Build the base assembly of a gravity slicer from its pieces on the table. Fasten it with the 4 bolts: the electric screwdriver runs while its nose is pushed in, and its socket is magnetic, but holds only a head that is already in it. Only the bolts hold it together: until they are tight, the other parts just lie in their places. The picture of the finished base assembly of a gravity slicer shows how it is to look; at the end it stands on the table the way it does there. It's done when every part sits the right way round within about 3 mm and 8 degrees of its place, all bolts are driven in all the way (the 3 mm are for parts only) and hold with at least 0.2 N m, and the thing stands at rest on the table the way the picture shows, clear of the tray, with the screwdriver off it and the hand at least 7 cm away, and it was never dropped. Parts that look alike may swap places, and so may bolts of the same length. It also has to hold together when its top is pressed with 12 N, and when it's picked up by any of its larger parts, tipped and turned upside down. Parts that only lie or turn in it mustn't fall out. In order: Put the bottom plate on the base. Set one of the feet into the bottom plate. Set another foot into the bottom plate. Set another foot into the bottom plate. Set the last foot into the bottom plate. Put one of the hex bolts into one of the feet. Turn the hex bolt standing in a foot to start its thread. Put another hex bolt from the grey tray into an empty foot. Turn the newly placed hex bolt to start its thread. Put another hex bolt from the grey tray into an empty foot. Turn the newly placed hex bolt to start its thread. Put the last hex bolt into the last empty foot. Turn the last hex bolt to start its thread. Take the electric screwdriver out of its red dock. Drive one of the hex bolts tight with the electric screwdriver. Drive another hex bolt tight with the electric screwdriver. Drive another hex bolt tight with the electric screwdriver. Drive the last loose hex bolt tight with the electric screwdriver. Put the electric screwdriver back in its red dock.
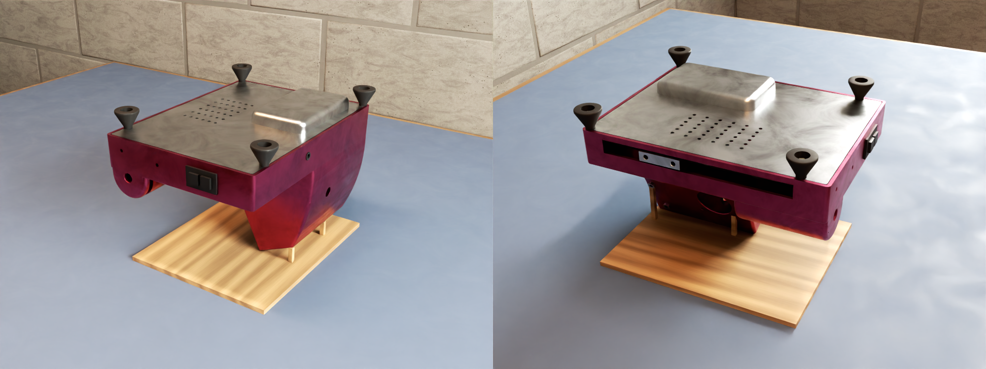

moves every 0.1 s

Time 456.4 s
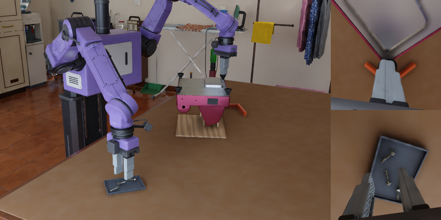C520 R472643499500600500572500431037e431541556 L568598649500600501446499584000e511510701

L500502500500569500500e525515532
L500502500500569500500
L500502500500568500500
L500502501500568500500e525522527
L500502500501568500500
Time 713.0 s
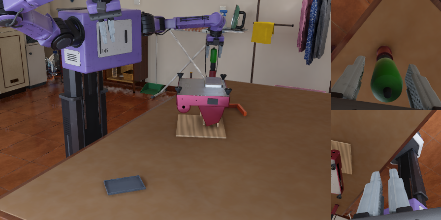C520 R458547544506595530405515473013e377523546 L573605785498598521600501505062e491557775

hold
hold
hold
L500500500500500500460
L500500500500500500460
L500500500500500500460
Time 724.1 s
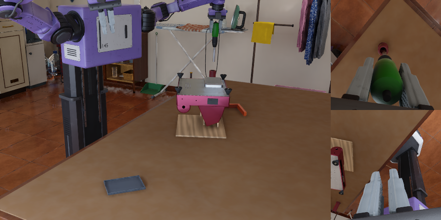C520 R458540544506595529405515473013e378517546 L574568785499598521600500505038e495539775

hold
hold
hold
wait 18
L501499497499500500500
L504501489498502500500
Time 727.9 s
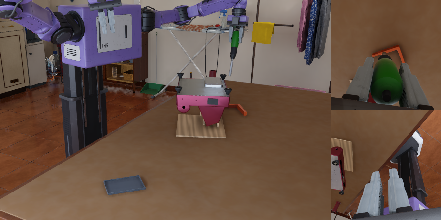C520 R458540544506595529405515473013e378517546 L591572712495599489588500453038e526542759

L494479433496515500500
L491477435497515500500
L488475436497515499500
L485473437498515499500
L482472438499515498500
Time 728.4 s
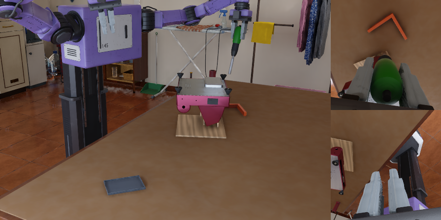C520 R458540544506595529405515473013e378517546 L588563685493599486576497435038e537541746

L479472439501515498500
L476475440502516497500
L472478441504515495500e516480462
L468483442507515493500
L466487449510512490500e507470466
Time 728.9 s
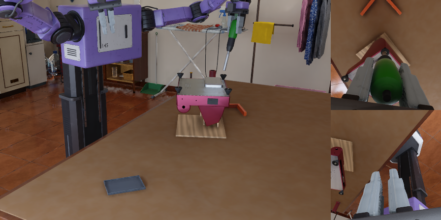C520 R458540544506595529405515473013e378517546 L578553660496600492559496419038e545535730

L468490462514508485500e502466471
L474493477515503483500e497466481
L483498491512500485500
L492503499507498490500e497486497
L497504502
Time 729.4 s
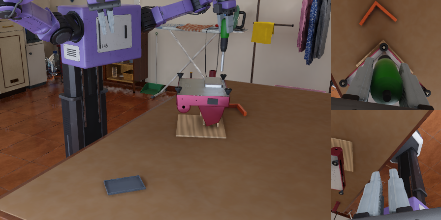C520 R457540544506595530405515473013e378517546 L568551649516598510554500416038e545524721

R501500501 L500502502
hold
hold
hold
hold
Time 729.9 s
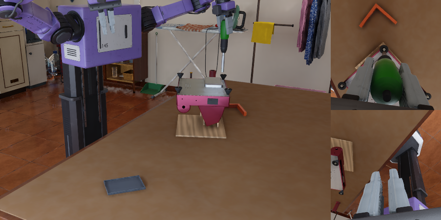C520 R458540544506595530405515473013e378517546 L568552650517598511555500416038e545523722

hold
hold
hold
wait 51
L500499500
L503502501502500500500
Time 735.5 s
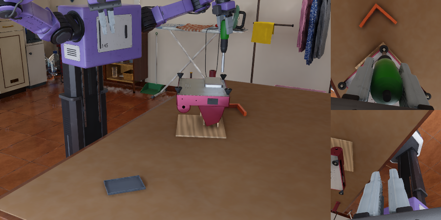C520 R458540544506595530405515473013e378517546 L568552650517598511555500416038e545523722

L505505503503500500500
L505507503
L503508502
L500508500
L499507500
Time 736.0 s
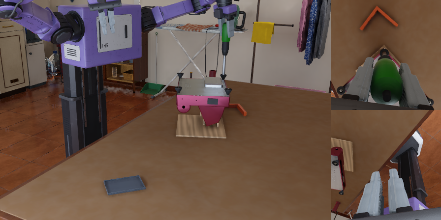C520 R458540544506595529405515473013e378517546 L570555650517598514555502416038e545524722

L499507500
hold
hold
hold
hold
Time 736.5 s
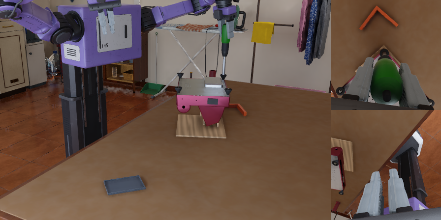C520 R458540544506595530405515473013e378517546 L570557650517598513555502416038e545525722

L500503500
L500504500
hold
L500504500
L500504500
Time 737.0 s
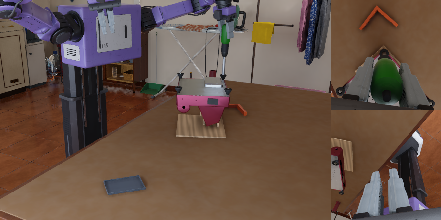C520 R458540544506595529405515473013e378517546 L569557650518598514555502416038e545525722

L500504500
L500504500
L500504500
L500505500
hold
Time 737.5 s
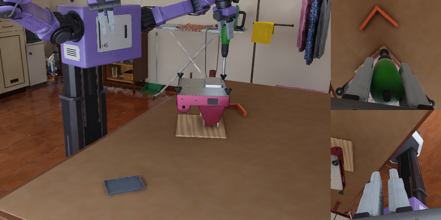C520 R458540544506595529405515473013e378517546 L569557650518597514555502416038e545525722

hold
hold
L500504500
hold
L500505500
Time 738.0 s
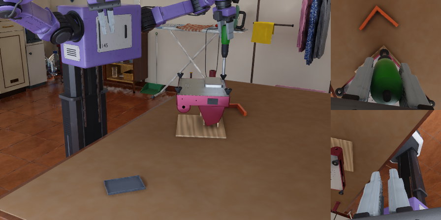C520 R458540544506595529405515473013e378517546 L569558650518597514555502416038e545525722

hold
hold
hold
L501504500
L500505500
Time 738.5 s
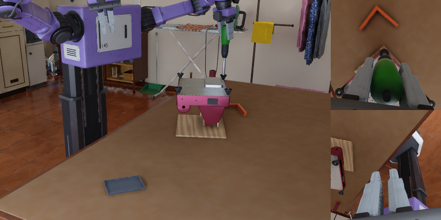C520 R458540544506595529405515473013e378517546 L569558650518598514555502416038e545526722

hold
hold
hold
L501505500
hold
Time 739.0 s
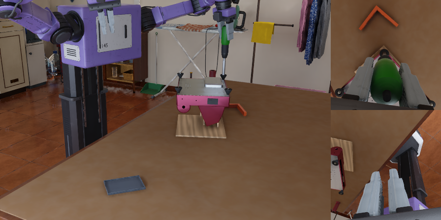C520 R458540544506595529405515473013e378517546 L569558650518597513555502416038e545526722

hold
hold
L500505500
hold
hold
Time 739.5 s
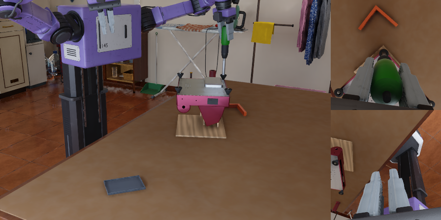C520 R458540544506595529405515473013e378517546 L569559650518597513555501416037e545526722

hold
hold
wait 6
Le430373486
hold
L503505504
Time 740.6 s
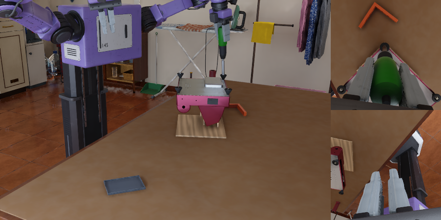C520 R458540545506595529405515473013e378517546 L564560645520597516548504413036e543517719

hold
hold
hold
hold
R505499502 L509505507
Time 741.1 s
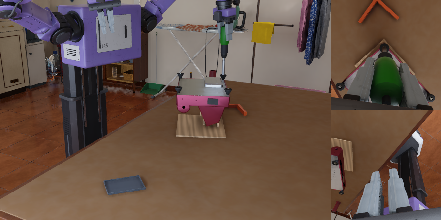C520 R458540544506595529405515473013e378517546 L568559650513599509554501416036e528496720

L505503505
R499500499 L503503503
hold
hold
hold
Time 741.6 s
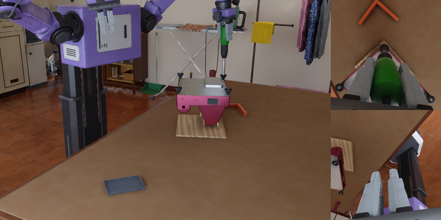C520 R457540544507595530405515473013e378517546 L568559649514599510554501416037e528495720

hold
hold
hold
hold
hold
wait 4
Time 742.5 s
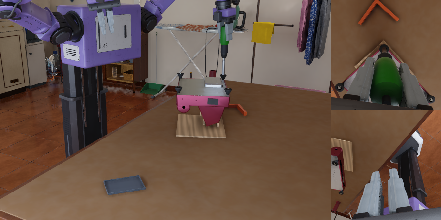C520 R457540544507595530405515473013e378517546 L568559649514598510555501416037e528495720

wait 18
L505501505
L505495505
L503487505
L495479505505498497500
R501499502 L482472505505496497500
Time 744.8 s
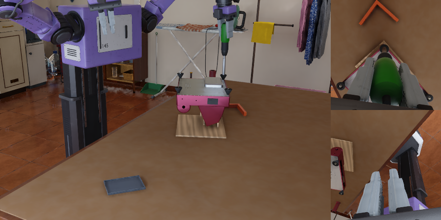C520 R458540544506595530405515473013e378517546 L568555650515598512555502417037e527494720

L462478506504494498500e484487504
L445487503501492499500e492497514
L436494502500491500500e498505518
L434497502500490500500e501507515
L433498503500489501500e502507511
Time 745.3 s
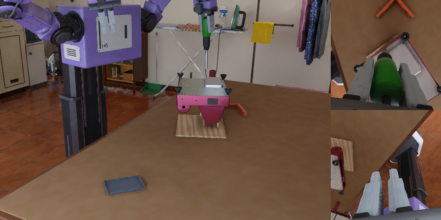C520 R458540544506595530405515473013e378517546 L546551651515598516565502424037e523492724

L434498503500489501500e503505507
L436497503500490501500e503503503
L444499502500491501500e504502499
L458503501e506505497
L473506501500496501500e508507497
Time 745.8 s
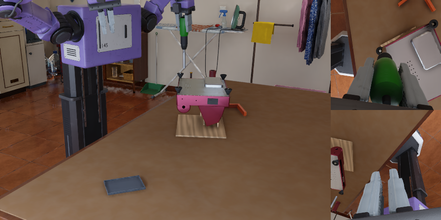C520 R458540544506595530405515473013e378517546 L523551652513598517574502432037e524493726

L486505501
hold
hold
hold
hold
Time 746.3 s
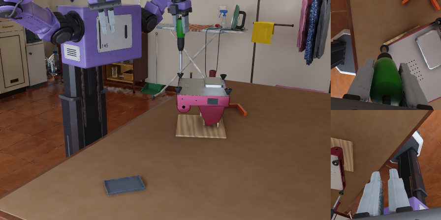C520 R458540544506595529405515473013e378517546 L520552653512598517574503433037e526495725

hold
hold
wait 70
L500500501499500500500
L501502504496500501500
L502505506494500502500
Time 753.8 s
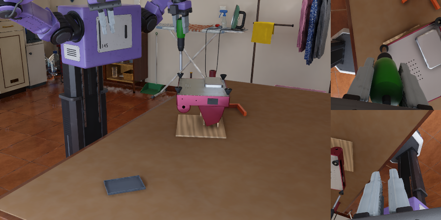C520 R458540544506595530405515473013e378517546 L521553653511598515574501433037e526496726

L502507505
L501508503
L500508501
L499507499
L499506499
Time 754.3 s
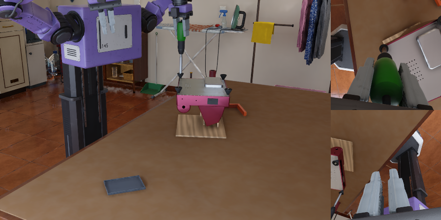C520 R458540544506595530405515473013e378517546 L521556654510599512574500433037e528499730

L499506500
hold
hold
L501502500
L501503500
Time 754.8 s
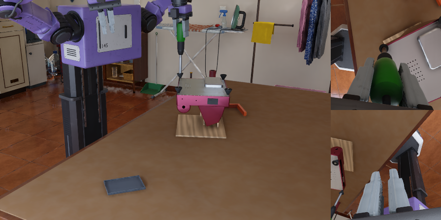C520 R458540544506595529405515473013e378517546 L521557654510599512574501433037e529500729

hold
hold
hold
L501504500
hold
hold
hold
hold
hold
hold
hold
hold
hold
hold
hold
L501504500
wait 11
L501503500
hold
L501504500
hold
hold
hold
hold
hold
hold
hold
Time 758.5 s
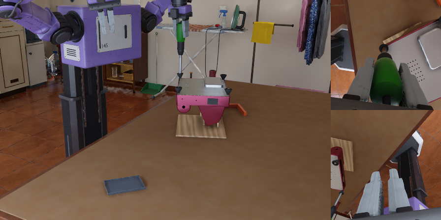C520 R458540544507595529405515473013e378517546 L521557654510599512574501433037e529500729

Le463466501
hold
L502503500499499499500
hold
hold
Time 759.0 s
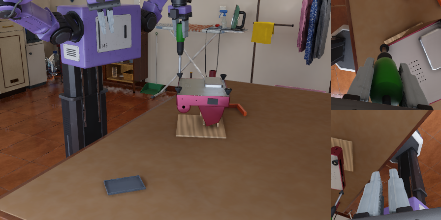C520 R457540544507595529405515473013e378517546 L520557654510599513574502433037e519491729

L503504500
hold
hold
hold
L502504499
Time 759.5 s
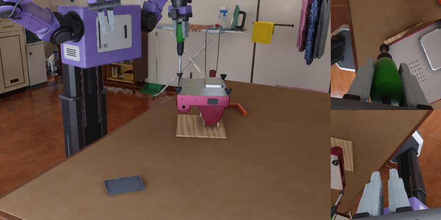C520 R457540544507595529405515473013e378517546 L520557654509599513575502433037e519491729

hold
hold
hold
hold
hold
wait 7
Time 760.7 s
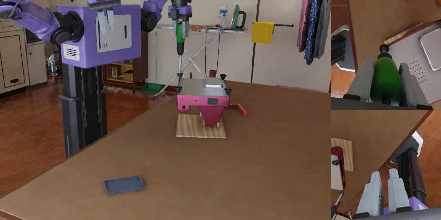C520 R458540544507595529405515473013e378517546 L520558654509599513575502433037e519491729

hold
L502503499
L502500499
L502499499e504504503
hold
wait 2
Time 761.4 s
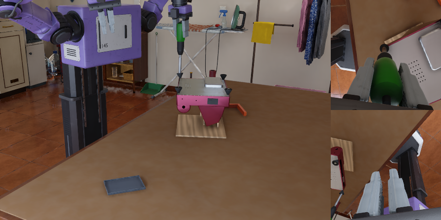C520 R458540544506595529405515473013e378517546 L521557654509599513575502433037e520491729

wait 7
L501503499
hold
hold
L502503499
hold
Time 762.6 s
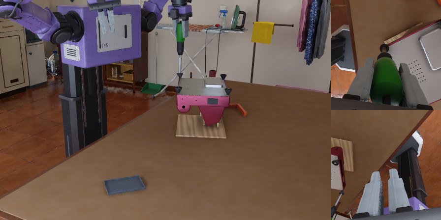C520 R458540544507595529405515473013e378517546 L520557654509599513575502433037e520491729

L502504499
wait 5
L502504499
hold
hold
hold
L502503499
hold
hold
hold
hold
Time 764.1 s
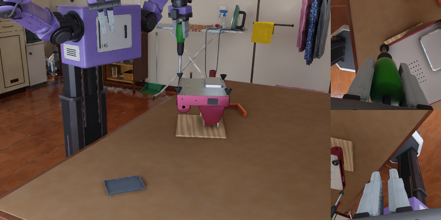C520 R458540544507595529405515473013e378517546 L520558654509599513575502433037e520491729

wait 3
Le496498502
L502502499
L501500499e500501503
L501499499
hold
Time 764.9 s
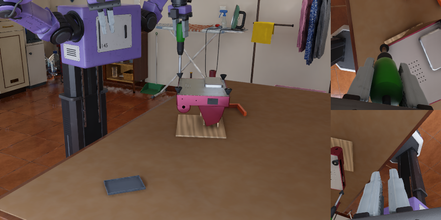C520 R458540544507595529405515473013e378517546 L520557654509599513575502433037e519491729

L502500499
hold
hold
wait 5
L501502499
L501503499
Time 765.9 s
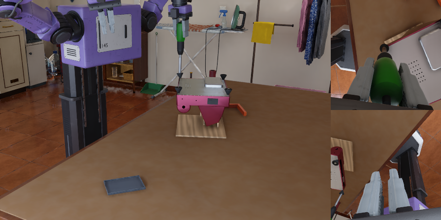C520 R458540544506595529405515473013e378517546 L520557654509599513575502433037e520491729

hold
L501503499
L502503499
hold
L502503499
hold
L501504499
hold
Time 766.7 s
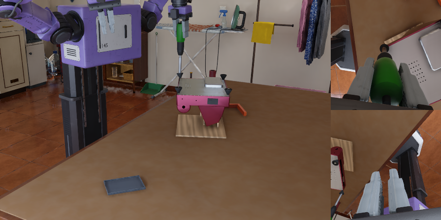C520 R458540544507595529405515473013e378517546 L520557654509599513575502433037e520491729

hold
hold
hold
hold
L502503499
L502504499
hold
hold
hold
L502503499
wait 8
Le497499502
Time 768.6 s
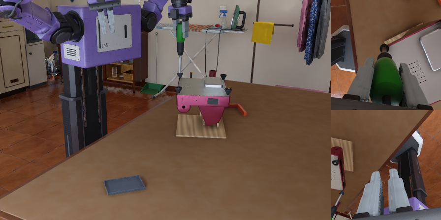C520 R458540544507595529405515473013e378517546 L520558654509599513575502433037e520491729

hold
L502500498
L502497498497500498500e502504505
L502493498
L501491497
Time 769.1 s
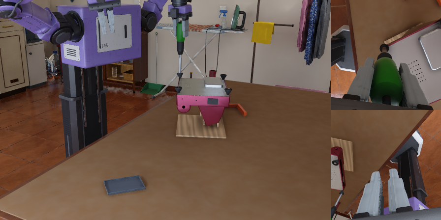C520 R458540544507595529405515473013e378517546 L520556654509599513574502433037e519491729

L501490494e503503502
L498489493
L497491494
hold
L499497498499500500500
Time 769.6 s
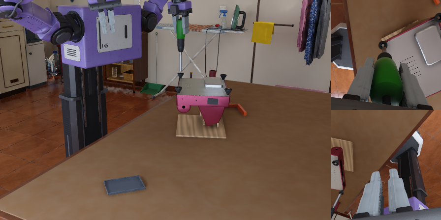C520 R458540544506595530405515473013e378517546 L520553652511599511574499433037e519491729

L500499500
hold
hold
hold
hold
